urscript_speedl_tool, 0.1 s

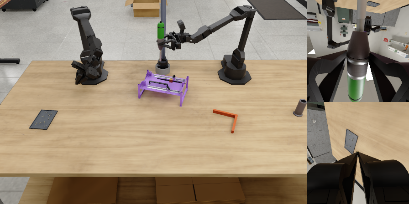R -413 792 1146, -59 76 -27, 72 65 24, 2. L 28 652 1337, -97 -2 -23, 23 0 -97, 36. Camera 956, -1 63 78, 100 1 0

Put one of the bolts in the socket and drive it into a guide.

speedl(in_tool([-0.050, 0.052, -0.111, 0.44, -0.55, -1.22]), a=5) # right
rq_move(255) # right
speedl(in_tool([0.000, 0.000, 0.000, 0.00, 0.00, 0.00]), a=5) # left
rq_move(153) # left
